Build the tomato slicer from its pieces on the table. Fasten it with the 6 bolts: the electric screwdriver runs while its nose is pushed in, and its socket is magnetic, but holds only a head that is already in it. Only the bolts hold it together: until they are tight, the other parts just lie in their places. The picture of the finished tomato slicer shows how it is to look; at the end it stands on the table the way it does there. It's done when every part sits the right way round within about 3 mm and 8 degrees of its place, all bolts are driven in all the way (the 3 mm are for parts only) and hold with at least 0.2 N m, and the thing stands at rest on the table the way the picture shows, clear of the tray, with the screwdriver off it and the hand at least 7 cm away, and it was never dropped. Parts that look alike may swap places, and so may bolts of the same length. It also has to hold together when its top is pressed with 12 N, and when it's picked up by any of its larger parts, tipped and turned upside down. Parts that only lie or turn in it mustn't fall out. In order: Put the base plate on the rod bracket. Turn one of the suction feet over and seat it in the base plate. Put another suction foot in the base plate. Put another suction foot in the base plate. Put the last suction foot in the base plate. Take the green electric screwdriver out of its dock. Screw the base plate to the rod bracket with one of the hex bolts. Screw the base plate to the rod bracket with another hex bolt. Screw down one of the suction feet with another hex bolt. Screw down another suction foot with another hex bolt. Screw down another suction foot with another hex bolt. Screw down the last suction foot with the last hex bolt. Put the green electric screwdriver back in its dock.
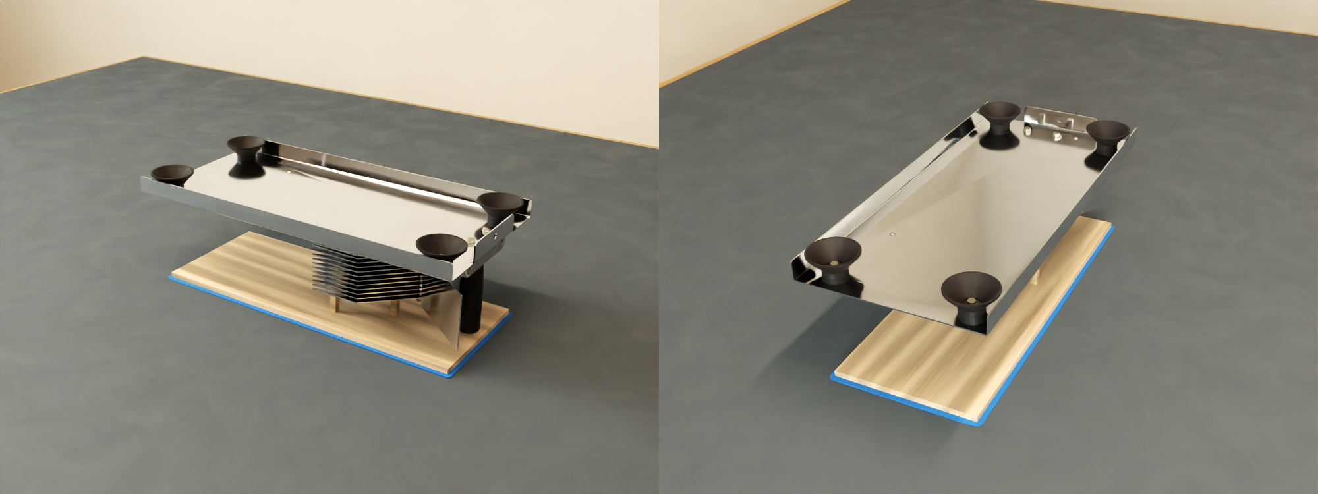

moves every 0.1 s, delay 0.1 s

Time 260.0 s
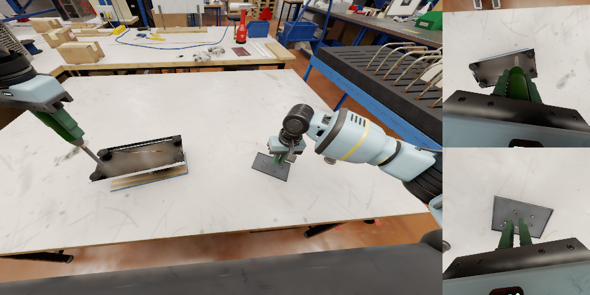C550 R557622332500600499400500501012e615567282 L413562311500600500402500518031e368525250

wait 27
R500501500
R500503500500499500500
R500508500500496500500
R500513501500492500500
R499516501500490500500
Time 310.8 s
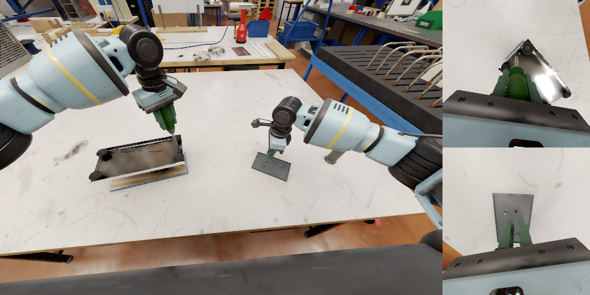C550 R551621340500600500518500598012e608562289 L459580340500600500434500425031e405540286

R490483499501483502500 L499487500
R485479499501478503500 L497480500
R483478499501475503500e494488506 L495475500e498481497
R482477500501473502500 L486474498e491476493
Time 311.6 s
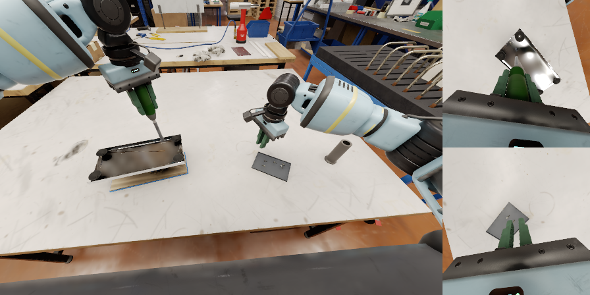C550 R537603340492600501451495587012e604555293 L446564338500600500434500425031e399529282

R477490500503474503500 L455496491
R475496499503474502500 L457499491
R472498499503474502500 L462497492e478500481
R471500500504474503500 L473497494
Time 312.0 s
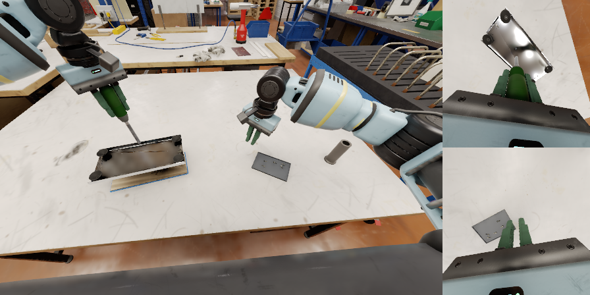C550 R527599340488599501421490560012e598554296 L427563334500600500434500425031e387529273

R471500501504474503500 L484498497
R471500500504474503500e482498506 L494499499
R471500497505474503500 L498499500
R471500497505474503500
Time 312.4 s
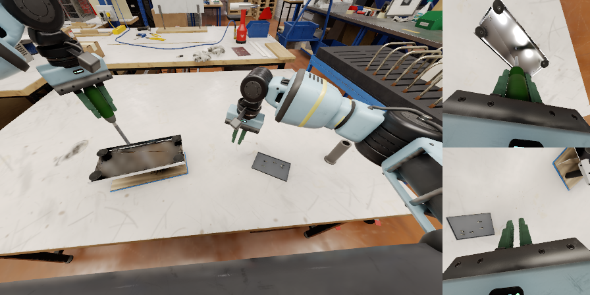C550 R513599340483599501404483524012e589554299 L421563333500600500434500425031e382529269

R470500498505474502500
R471499499506475502500
R470498499506474503500
R471499499506474503500
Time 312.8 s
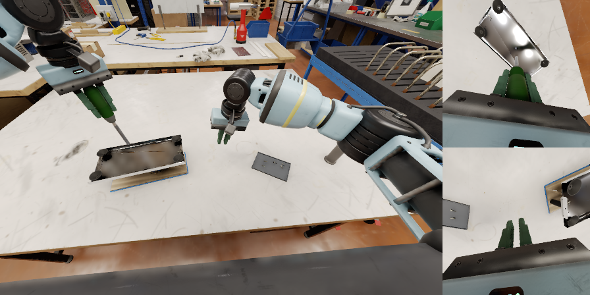C550 R500599339479598502404479483012e580554301 L421563333500600500434500425031e382529269

R471501499507475502500
R470501500507475502500e478497502
R469500500507474503500
R470498499508475503500
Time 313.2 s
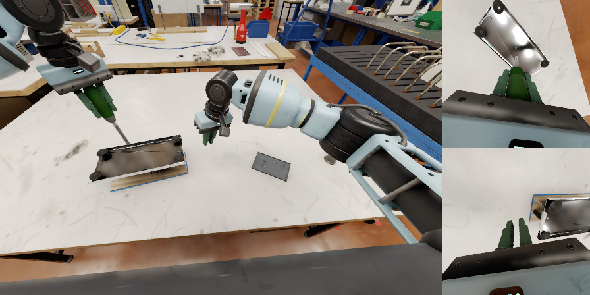C550 R486599339474597502419480445012e570554302 L421563333500600500434500425031e382529269

R471499498508475502500
R470499499508474502500
R470501500508475503500
R470502500509475503500
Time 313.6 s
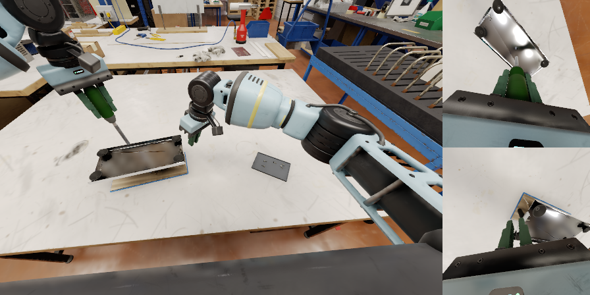C550 R471599339469595502452486414012e557554302 L421563333500600500434500425031e382529269

R470502500509476502500
R473501500508478502500
R477500500507480502500e481496497
R485499499506486502500
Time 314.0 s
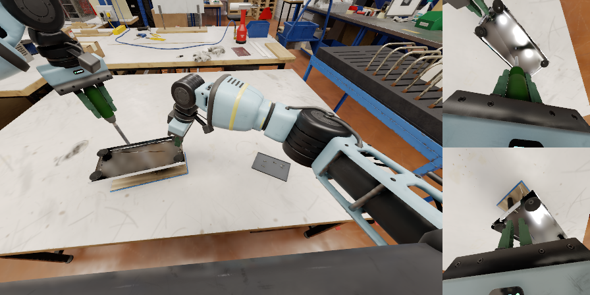C550 R461600338466594502481495402012e549554301 L421563333500600500434500425031e383529269

R492498499504492501500
R496498500502496500500
hold
hold
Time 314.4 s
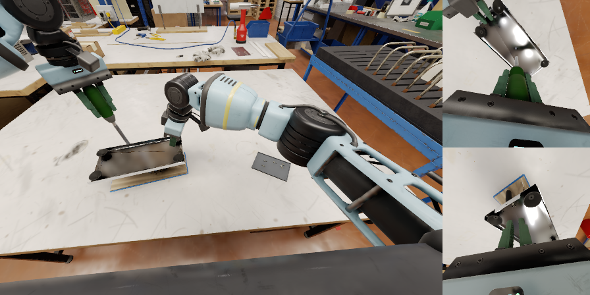C550 R457599338465594503492500400012e545553300 L421562333500600500434500425031e382528269

hold
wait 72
R500501499
R500504499
R501509500
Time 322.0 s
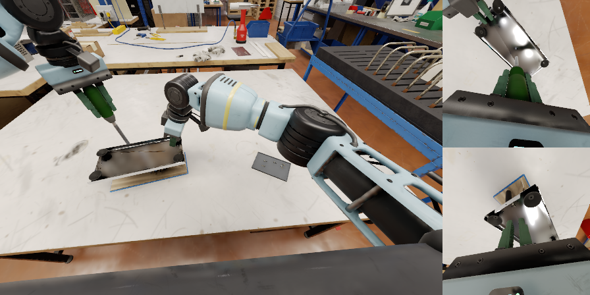C550 R457599338465594503492500400012e545553300 L421562333500600500434500425031e382528269

R501513501
R500515500
R499515499500501501500
R500512499
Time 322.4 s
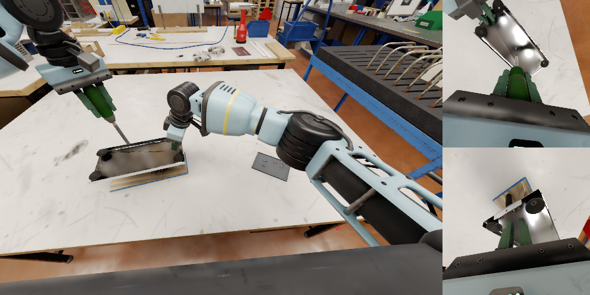C550 R457605338465593503492500400012e545556300 L421562333500600500434500425031e382528269

R501509499
R500507499
hold
R500501500
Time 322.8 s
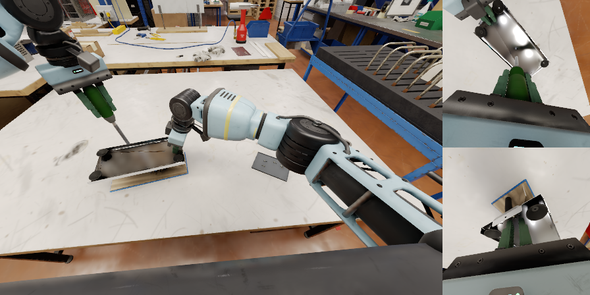C550 R457609338464593503491500400012e545559299 L421562333500600500434500425031e382528269

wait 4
R500500500
R500501500
hold
R500502500
R500502500
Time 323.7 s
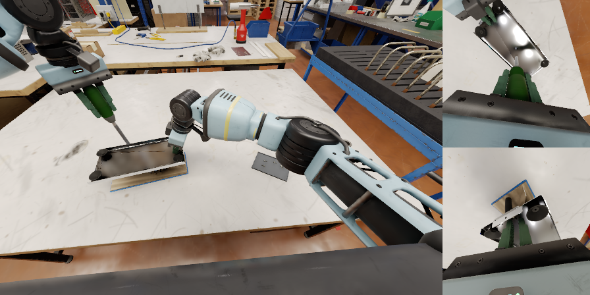C550 R457609338464593503491500400012e545559299 L421562333500600500434500425031e382528269

R500502500
R500502500
R501502499
R501502499
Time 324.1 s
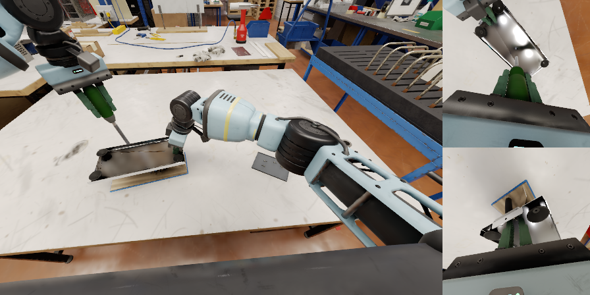C550 R457610338464593503491500400012e545559299 L421562333500600500434500425031e382528269

R501503500
R500500500
hold
hold
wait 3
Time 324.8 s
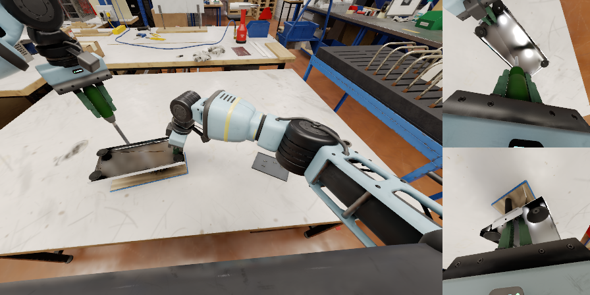C550 R457610338464593503491500400012e545559299 L421562333500600500434500425031e382528269

hold
hold
hold
hold
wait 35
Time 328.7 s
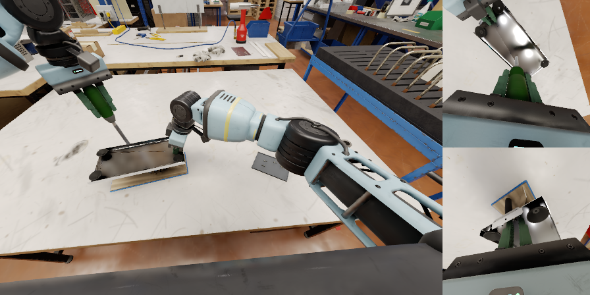C550 R457610338464593503491500400012e545559299 L421562333500600500434500425031e382528269

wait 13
R501500500
R502499500
hold
hold
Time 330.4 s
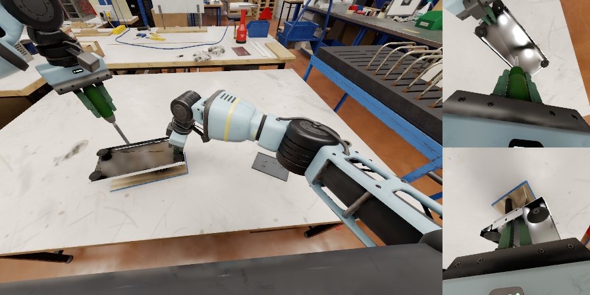C550 R458610338464593503491500400012e546559299 L421562333500600500434500425031e382528269

R500500500500500500488
hold
hold
hold
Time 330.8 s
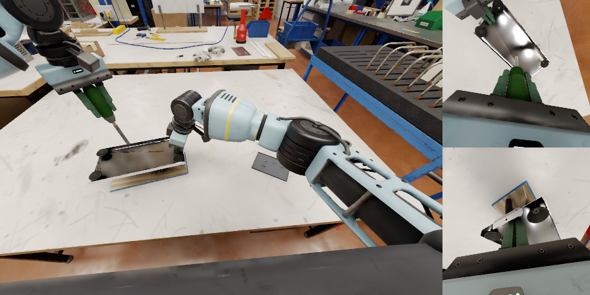C550 R458610338464593503491500400002e546559299 L421562333500600500434500425031e382528269

hold
hold
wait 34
R500499499
hold
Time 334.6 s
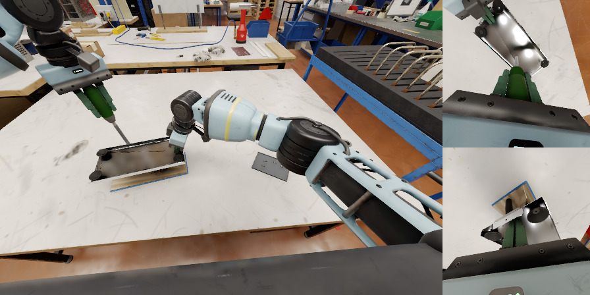C550 R458610338464593503491500400002e546559299 L421562333500600500434500425031e382528269

R501497500
R501495501
R501492500
R500490500
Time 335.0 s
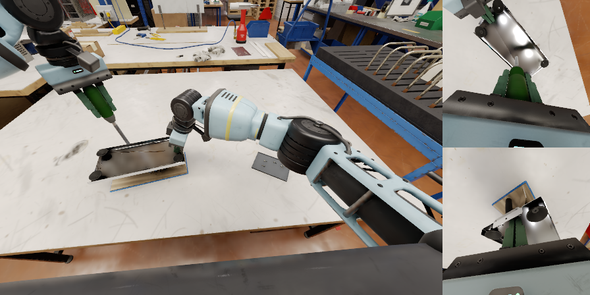C550 R458609338464593503491500400002e546559299 L421562333500600500434500425031e382528269

R500489500
R500489500
R501491500
R500494500
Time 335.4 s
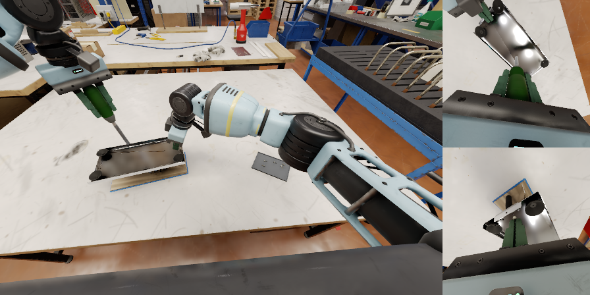C550 R458604338464593503491500400002e547557300 L421562333500600500434500425031e382528269

hold
hold
hold
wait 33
R501499500500499500500 L501497500
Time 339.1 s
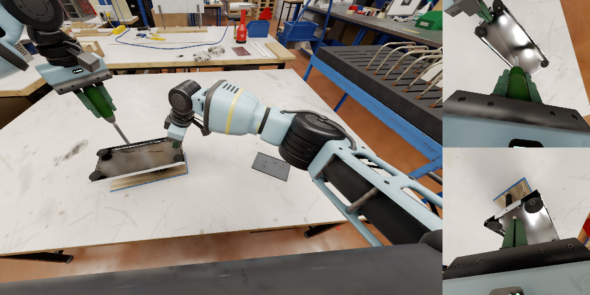C550 R458603338464593503491500400002e547556300 L421562333500600500434500425031e382528269

R502497500502497500500 L502493500
R503495500505494499500 L504485500
R505492500509490499500 L507474499e507479501
R507488499513486500500 L510464499e511466499
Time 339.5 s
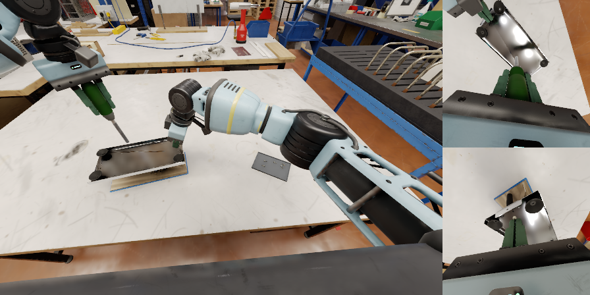C550 R459602338465593505496504400002e548555300 L422559333500600500434500425031e383527270

R509485497516483499500 L512456499e515460498
R511488496516482498500 L513455499e519466500
R511486496517481498500 L513451500
R513493494517481496500 L515458499
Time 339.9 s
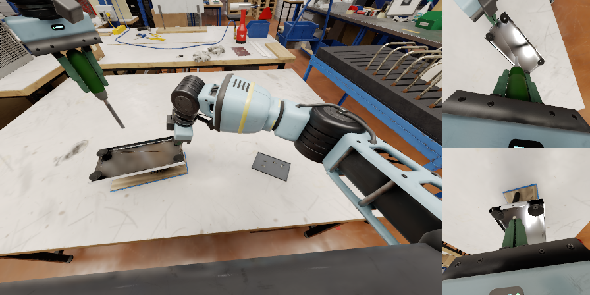C550 R462596337463591518520526406002e556552302 L427541333500600500434500425031e390512270

R514494495518482495500e522489502 L520462500
R515498494518482495500 L526471500
R517498493517482494500 L535482500
R518498492517483493500 L543491500e526489508
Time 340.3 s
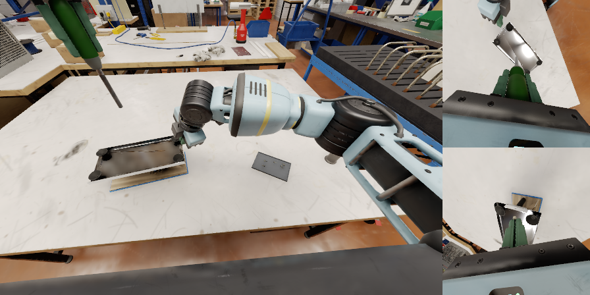C550 R469593334462587532548548426002e566548303 L436525332500600500434500425031e400503272

R518499493517483492500 L547496500
R518500493518483492500 L548497500
R516502494518484491500 L547499500
R513505495518484490500 L545503500
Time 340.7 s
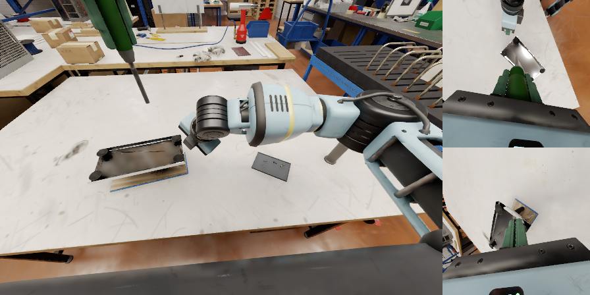C550 R477593331462581544570557456002e575546303 L456522333500600500434500425031e413500277

R510509496517485489500 L538512499e521500506
R508513498517485489500 L530522499
R506515500518486488500 L523532499
R504517500518486487500 L518541499
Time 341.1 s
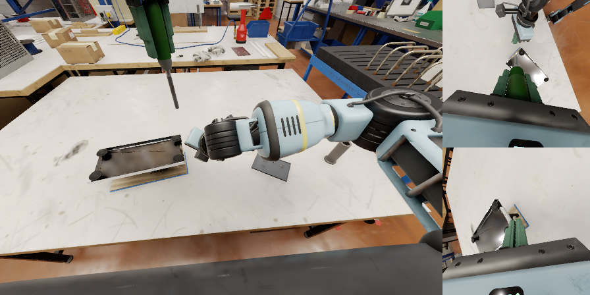C550 R482597329462573556585551490002e579544302 L473528332500600500434500425031e423501280

R503518500518487486500 L513544499
R504517500517487486500 L510545499e494518507
R504516500517488485500e490498501 L511545498
R505515500517489485500 L512544498
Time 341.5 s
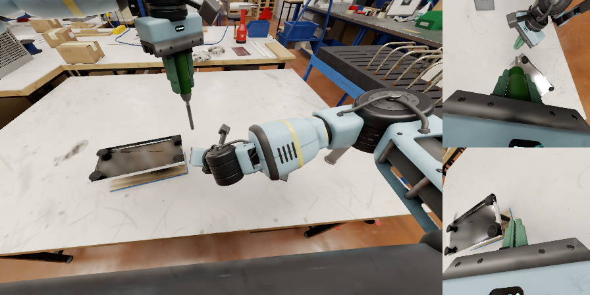C550 R484605329463564567593531521002e577545302 L479547332500600500434500425031e421509284

R505514499515490487500 L511540499
R505514499512493489500 L508534499
R502508500508495492500 L505521499
R501504500504497496500 L502511499
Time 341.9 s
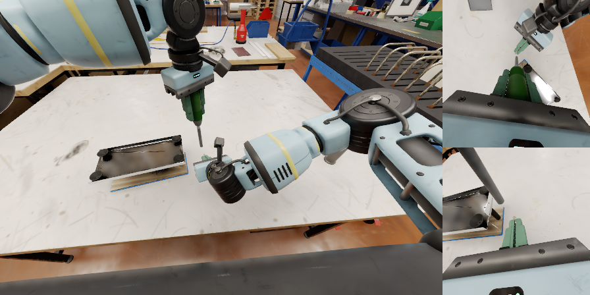C550 R486612329465555576592505539002e572546303 L484566331500600500434500425031e421517287

R500501500502499498500
L500500499
R500500500
hold
